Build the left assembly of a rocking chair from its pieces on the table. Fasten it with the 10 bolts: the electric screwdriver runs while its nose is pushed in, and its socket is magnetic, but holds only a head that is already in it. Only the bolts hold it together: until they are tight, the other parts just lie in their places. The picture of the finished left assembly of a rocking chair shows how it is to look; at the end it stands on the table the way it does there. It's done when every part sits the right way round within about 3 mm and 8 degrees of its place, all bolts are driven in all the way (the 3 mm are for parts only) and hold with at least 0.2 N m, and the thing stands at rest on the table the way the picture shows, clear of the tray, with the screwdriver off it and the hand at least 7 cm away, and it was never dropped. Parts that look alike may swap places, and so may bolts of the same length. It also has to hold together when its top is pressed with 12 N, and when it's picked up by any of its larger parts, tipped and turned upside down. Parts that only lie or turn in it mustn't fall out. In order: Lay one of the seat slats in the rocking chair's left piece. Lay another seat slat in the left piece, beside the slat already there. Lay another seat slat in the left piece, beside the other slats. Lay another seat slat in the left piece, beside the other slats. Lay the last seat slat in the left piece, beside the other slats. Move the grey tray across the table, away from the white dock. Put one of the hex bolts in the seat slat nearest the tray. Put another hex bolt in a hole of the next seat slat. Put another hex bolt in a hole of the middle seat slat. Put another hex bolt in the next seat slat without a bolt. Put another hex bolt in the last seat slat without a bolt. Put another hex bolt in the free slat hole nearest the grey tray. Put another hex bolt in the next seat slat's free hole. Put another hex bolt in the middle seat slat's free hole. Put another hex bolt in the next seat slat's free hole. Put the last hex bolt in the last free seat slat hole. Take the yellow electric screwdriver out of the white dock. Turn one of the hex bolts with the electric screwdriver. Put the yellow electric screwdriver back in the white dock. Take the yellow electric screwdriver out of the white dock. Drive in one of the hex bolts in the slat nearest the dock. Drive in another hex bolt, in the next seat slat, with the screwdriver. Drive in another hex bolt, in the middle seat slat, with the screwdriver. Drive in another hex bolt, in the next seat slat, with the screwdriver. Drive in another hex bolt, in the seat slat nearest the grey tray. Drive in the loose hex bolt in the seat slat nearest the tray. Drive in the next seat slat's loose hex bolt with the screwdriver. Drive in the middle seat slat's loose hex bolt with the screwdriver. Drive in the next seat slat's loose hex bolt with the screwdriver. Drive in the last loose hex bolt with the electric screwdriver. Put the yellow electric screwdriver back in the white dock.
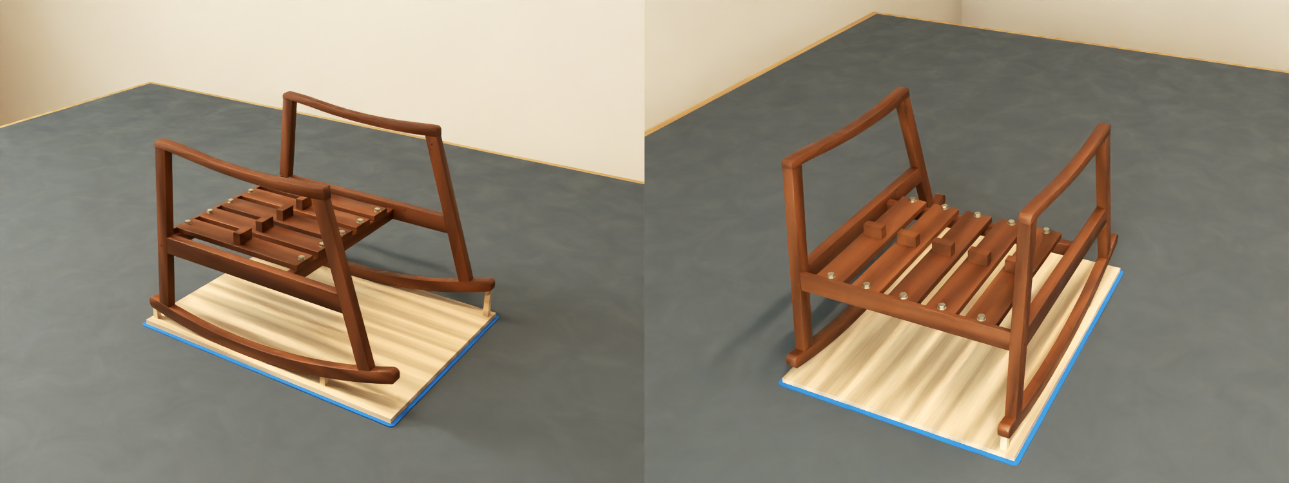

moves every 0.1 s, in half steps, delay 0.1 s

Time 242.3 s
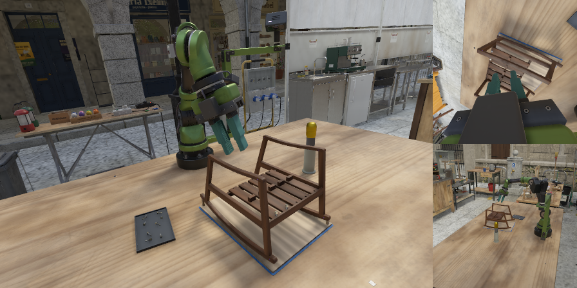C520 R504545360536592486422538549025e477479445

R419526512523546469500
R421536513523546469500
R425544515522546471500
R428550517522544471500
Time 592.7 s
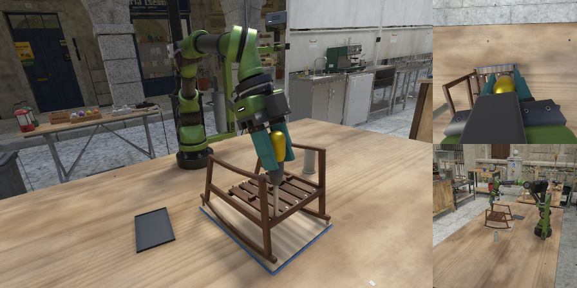C520 R527547341524593471421501438038e481490429

hold
hold
hold
hold
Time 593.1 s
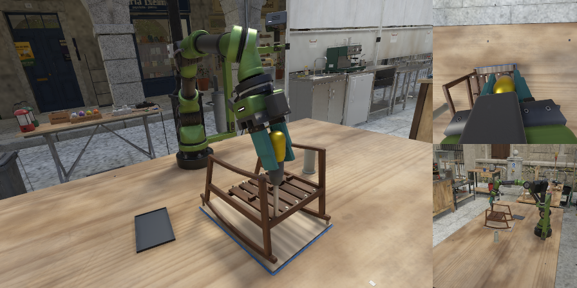C520 R527547341524593471421501438038e481490429

hold
hold
hold
hold
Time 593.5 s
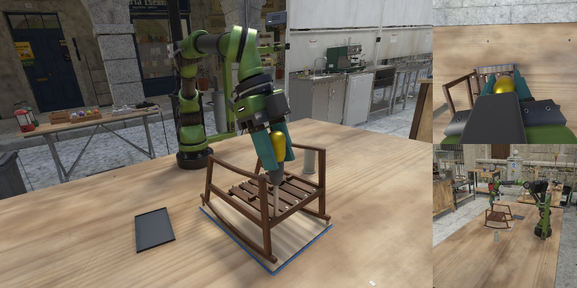C520 R527547341524593471421501438038e481490429

hold
hold
hold
hold
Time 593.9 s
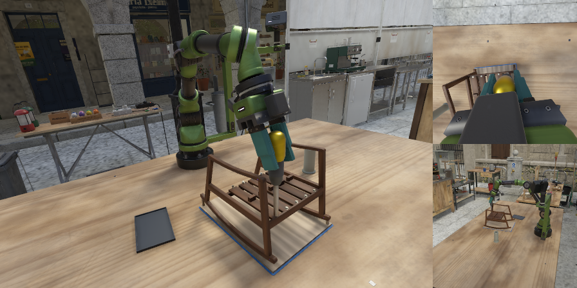C520 R527547341524593471421501438038e481490429

hold
hold
R500508500
R500496500
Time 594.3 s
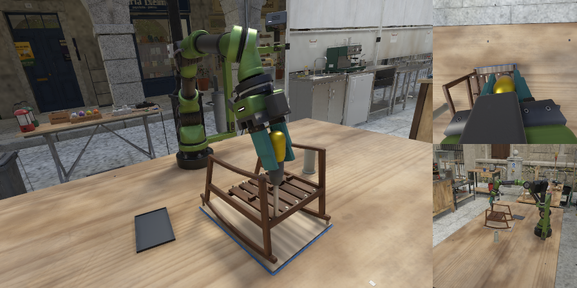C520 R527546341524593471421501438038e481490429

R499484502
R495482509
R485468524
R473462540
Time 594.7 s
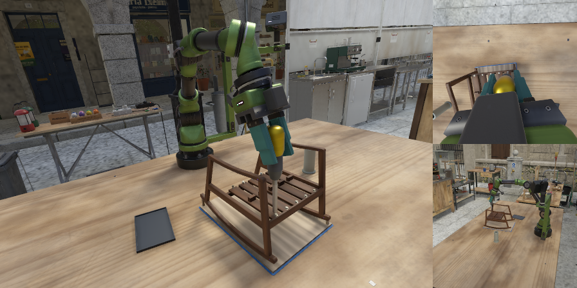C520 R526542344523593471421501438038e480488431

R465460550
R463464549
R460466556
R451468569
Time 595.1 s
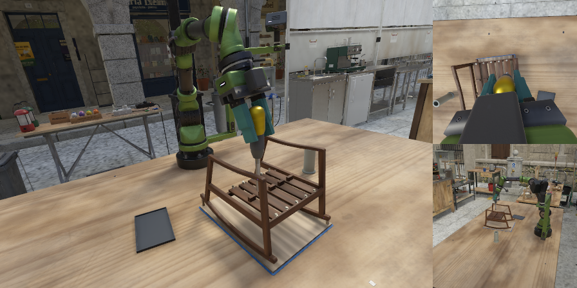C520 R518535355524593471421501438038e475480443

R449478573
R456494563
R467506546
R478514529
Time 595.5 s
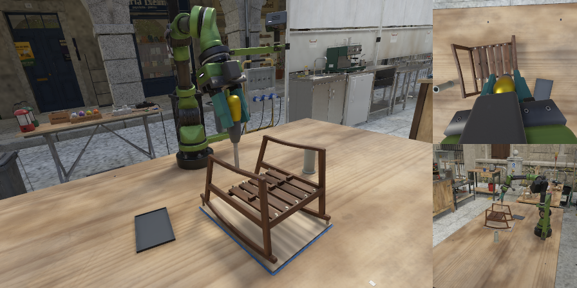C520 R509533368524593471421501438038e472474459

R489516517
R496514507
R498510504
R499508502
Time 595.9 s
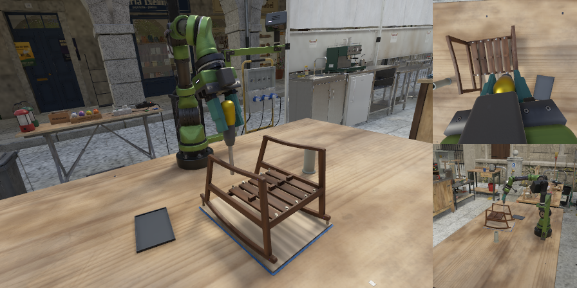C520 R507536371523593471421501438038e471473461

R500506500
hold
R500500500
hold
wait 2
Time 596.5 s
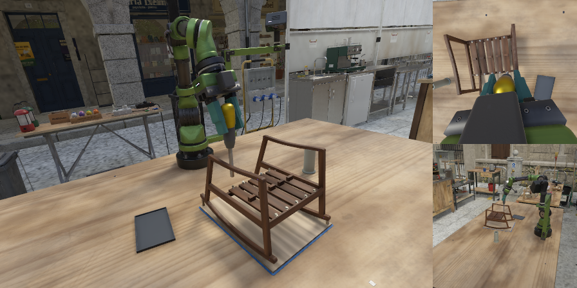C520 R507537371523593471421501438038e471473461

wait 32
R500504500
R500514500
R499522502
R499522502
R498516499
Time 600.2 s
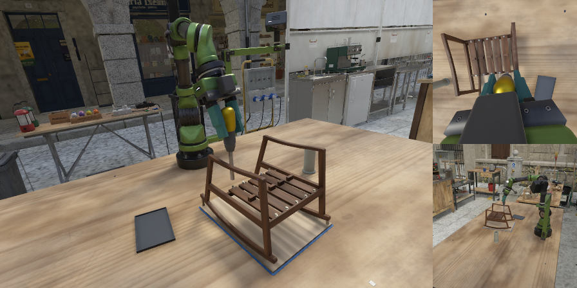C520 R507541371523593471421501438038e471473460

R500512500
R500508500
R500506500
R500504500
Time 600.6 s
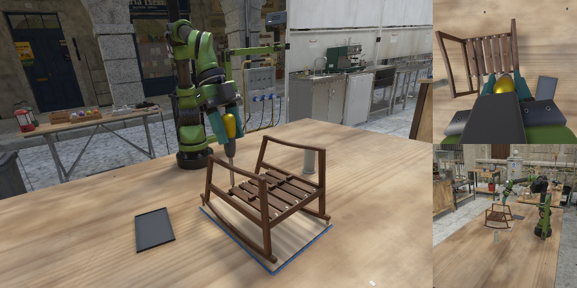C520 R507543371523593471421501438038e471474460

R500504500
hold
hold
hold
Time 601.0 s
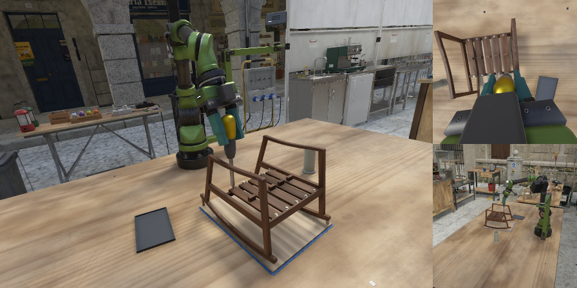C520 R507544370523593471421501438038e471474460

hold
R503504499
hold
hold
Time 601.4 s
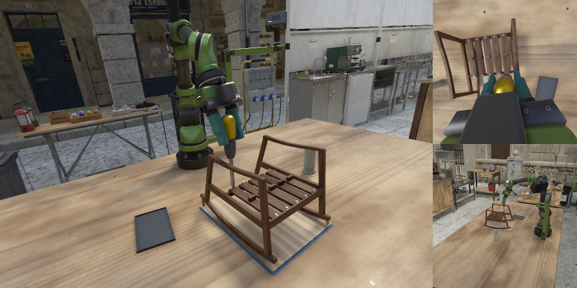C520 R507544370523593471421501438038e472474459

R500502500
hold
R500502500500500500500
hold
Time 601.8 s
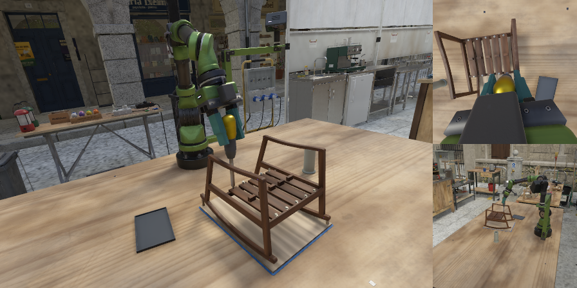C520 R507544370523593471421501438038e472474459

hold
hold
hold
hold
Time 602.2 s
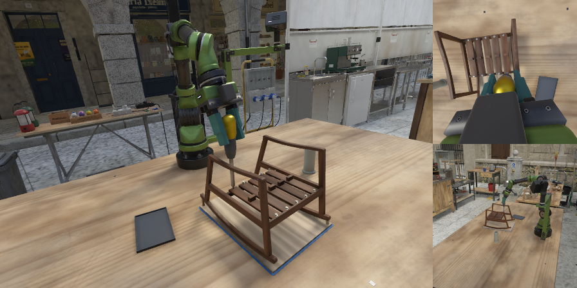C520 R507544370523593471421500438038e472474459

hold
R500504500
R501508498
R501512498
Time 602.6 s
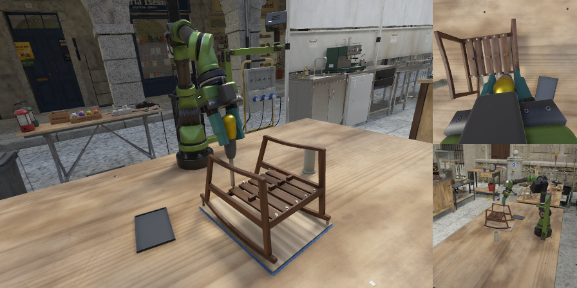C520 R507544370523593471421500438038e472474459

R500512500
R500512500
R500512500
R500512500
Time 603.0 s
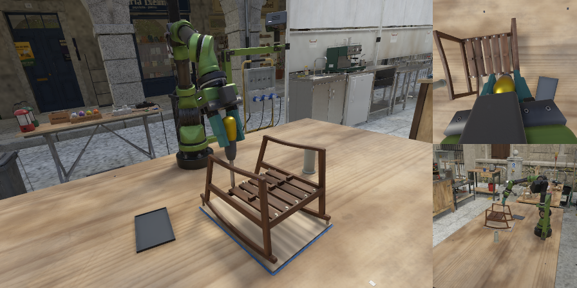C520 R507545370523593471421500438038e472474459

hold
hold
hold
R500510500
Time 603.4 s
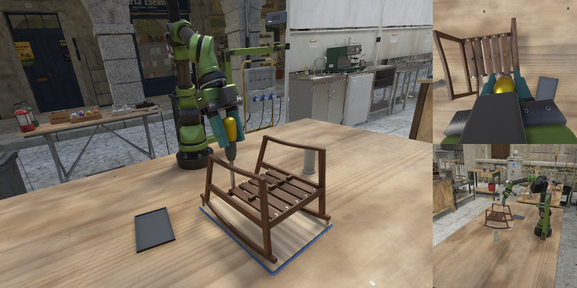C520 R507545370523593471421500438038e472474459

R500510500
R500510500
hold
hold
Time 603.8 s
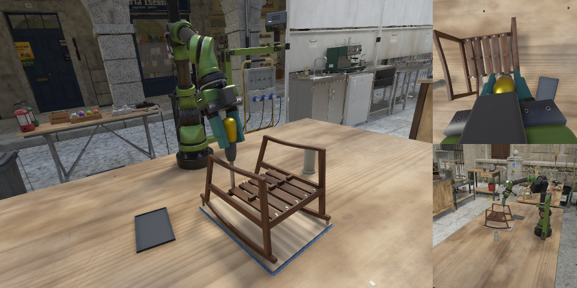C520 R507545370523593471421500438038e472474459

hold
hold
hold
R500510500
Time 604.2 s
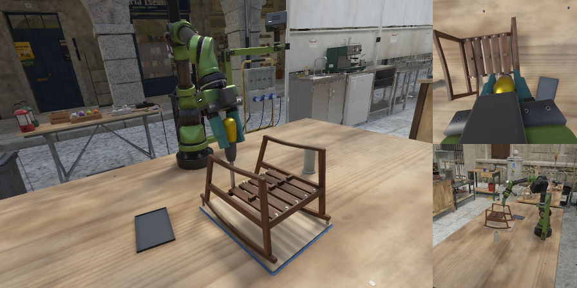C520 R507546370523593471421500438038e472474459

hold
hold
R500510500
hold
